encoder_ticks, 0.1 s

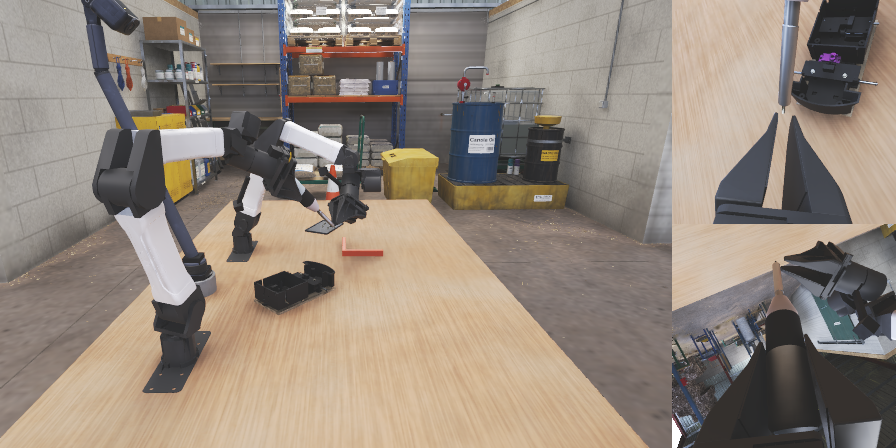R joints 68 -17 109 29 127 38, 270 9 259, 81 41 -42, -32 91 28, 36. L joints 9 20 93 65 37 55, 371 92 164, -10 -79 -61, -73 47 -49, 12. Camera 368 -1014 498, 0 96 -30, 100 -1 -1
2824,1854,3294,2380,3489,2479,36,2150,2274,3107,2786,2473,2670,12

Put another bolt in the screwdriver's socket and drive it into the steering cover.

2824,1854,3294,2380,3489,2479,26,2125,2283,3087,2808,2472,2649,13
